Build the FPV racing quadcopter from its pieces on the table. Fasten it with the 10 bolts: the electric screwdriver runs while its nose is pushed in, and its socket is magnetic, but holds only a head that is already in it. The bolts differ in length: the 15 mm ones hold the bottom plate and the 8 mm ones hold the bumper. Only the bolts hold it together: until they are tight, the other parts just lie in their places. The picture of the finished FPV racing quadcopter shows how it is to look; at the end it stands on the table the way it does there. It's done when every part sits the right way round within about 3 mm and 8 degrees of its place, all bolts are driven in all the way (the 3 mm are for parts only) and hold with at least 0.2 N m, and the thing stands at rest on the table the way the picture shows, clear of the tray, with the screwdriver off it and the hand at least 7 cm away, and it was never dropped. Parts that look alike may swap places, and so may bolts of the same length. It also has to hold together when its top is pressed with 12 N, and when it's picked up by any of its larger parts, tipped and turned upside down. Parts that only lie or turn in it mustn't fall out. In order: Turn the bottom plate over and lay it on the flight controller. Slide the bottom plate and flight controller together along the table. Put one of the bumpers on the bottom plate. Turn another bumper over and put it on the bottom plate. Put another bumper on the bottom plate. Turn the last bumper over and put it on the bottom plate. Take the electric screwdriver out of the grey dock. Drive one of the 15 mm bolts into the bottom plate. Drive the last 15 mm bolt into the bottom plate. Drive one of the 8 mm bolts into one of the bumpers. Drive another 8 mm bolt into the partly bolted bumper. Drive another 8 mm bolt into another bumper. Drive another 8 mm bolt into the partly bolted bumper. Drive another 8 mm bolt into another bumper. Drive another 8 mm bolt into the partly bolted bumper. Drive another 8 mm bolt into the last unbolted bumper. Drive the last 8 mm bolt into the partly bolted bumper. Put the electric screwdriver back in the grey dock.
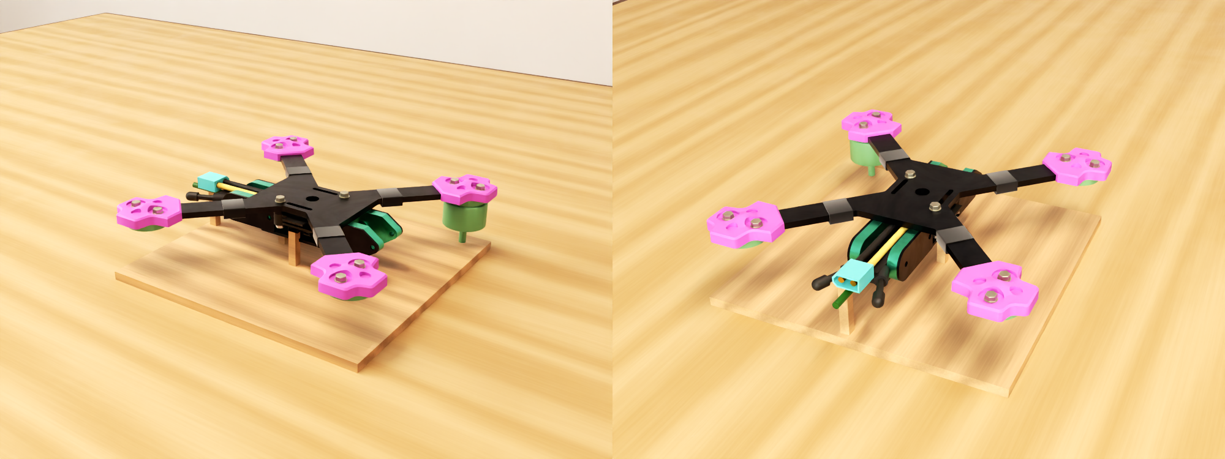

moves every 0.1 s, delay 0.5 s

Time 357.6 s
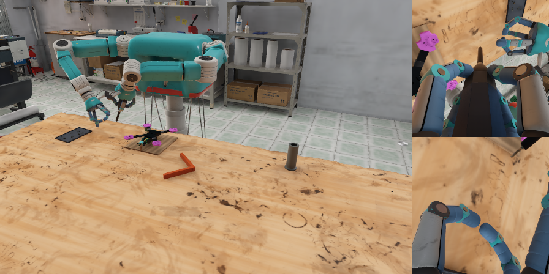C526 R373642578548582470431514429004t500491610i591500612m500508609r408500612e310569650 L409610552461581543408468477028t500521622i521500622m500479622r480500622e499569546

R466504497517530509500 L529501506483519490500i464503473m498536473r535503475
R466506496515530511500 L526499504485519490500i464503473m498536473r535503475
R470513497513528511500 L521502504489515492500i464503473m498536473r535503475
R475520497510524510500e511505480 L515504503493510494500i464503473m498536473r535503475
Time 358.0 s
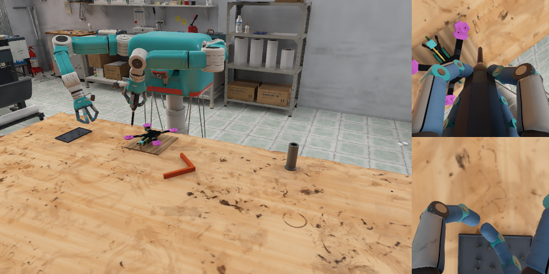C526 R355641575528595484406524476007t500490611i596500609m500510611r404500608e313561644 L424608553480596521404476517028t500521622i521500622m500479622r480500622e507557545

R483520497506517508500 L508504501496505497500i464503473m498536473r535503475
R490515499503510505500 L503502501i464503473m498536473r535503475
R496508501 Li464503473m498536473r535503475
R499501501 Li464503473m498536473r535503475
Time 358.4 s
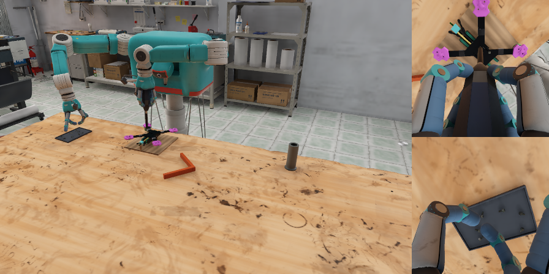C526 R340646574510599498403510523007t500490611i596500609m500510611r404500608e316560637 L436610555496600502411495545028t500521622i521500622m500479622r480500622e510552546

Li464503473m498536473r535503475
Li464503473m498536473r535503475
Li464503473m498536473r535503475
Li464503473m498536473r535503475
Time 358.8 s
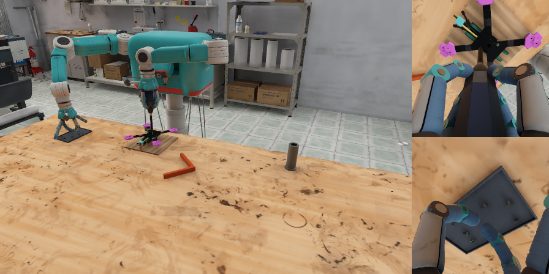C526 R335653573503600504408501540007t500490611i596500609m500510611r404500608e319563633 L438612555499600499413499549028t500521622i521500622m500479622r480500622e510552546

Li464503473m498536473r535503475
Li464503473m498536473r535503475
Li464503473m498536473r535503475
Li464503473m498536473r535503475
Li464503473m498536473r535503475
Li464503473m498536473r535503475
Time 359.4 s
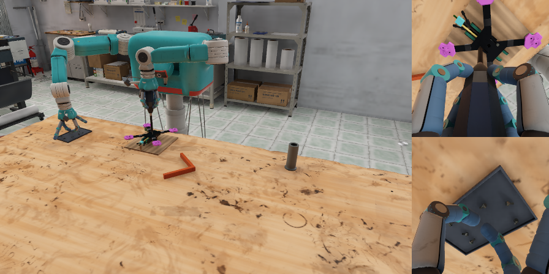C526 R335653573503600503408501540007t500490611i596500609m500510611r404500608e319563633 L438612555499600499413499549028t500521622i521500622m500479622r480500622e510552546

Li464503473m498536473r535503475
Li464503473m498536473r535503475
Li464503473m498536473r535503475
Li464503473m498536473r535503475
Li464503473m498536473r535503475
Li464503473m498536473r535503475
Li464503473m498536473r535503475
Li464503473m498536473r535503475
Li464503473m498536473r535503475
Li464503473m498536473r535503475
Li464503473m498536473r535503475
Li464503473m498536473r535503475
Li464503473m498536473r535503475
Li464503473m498536473r535503475
Li464503473m498536473r535503475
Li464503473m498536473r535503475
Li464503473m498536473r535503475
Li464503473m498536473r535503475
Li464503473m498536473r535503475
Li464503473m498536473r535503475
Li464503473m498536473r535503475
Li464503473m498536473r535503475
Li464503473m498536473r535503475
Li464503473m498536473r535503475
Li464503473m498536473r535503475
Li464503473m498536473r535503475
